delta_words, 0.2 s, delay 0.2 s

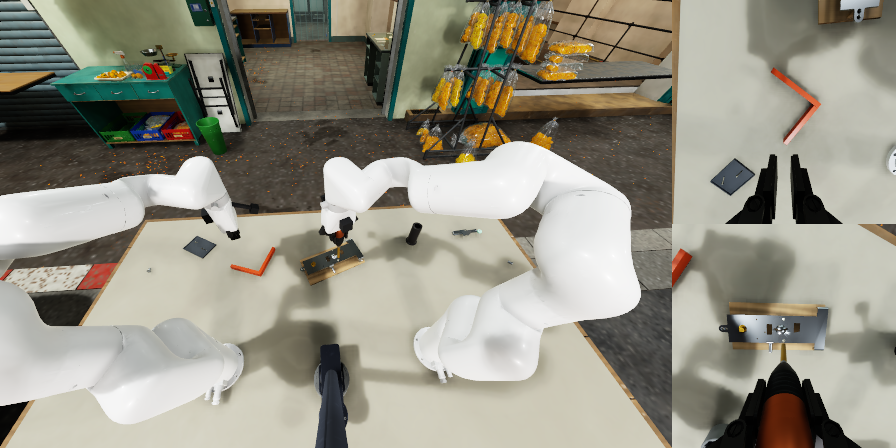R 9 584 460, 1 100 6, 89 -3 45, 36. L -355 607 486, 0 100 0, 36 0 -93, 13. Camera 805, 0 76 65, 100 0 0

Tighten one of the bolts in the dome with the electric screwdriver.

R down 17 away 2 close 16 L right 0
